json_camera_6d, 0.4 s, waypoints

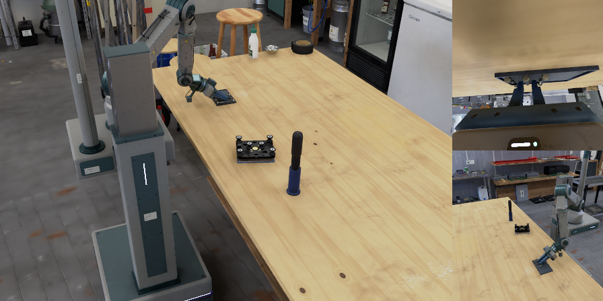R -10 -251 2228, 77 34 53, -33 -50 80, 16. Base. Camera 1006, -1 -84 -54
{"arm": {"position": [-0.010, -0.251, 2.228], "rotation": [-0.538, 0.797, 0.274, -0.334, -0.500, 0.799], "gripper": 0.016}, "base": [0.000, 0.000, 0.000]}

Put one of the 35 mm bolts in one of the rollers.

{"arm": {"position": [-0.010, -0.251, 2.228], "rotation": [-0.538, 0.798, 0.273, -0.334, -0.500, 0.799], "gripper": 0.000}, "base": [0.000, 0.000, 0.000]}
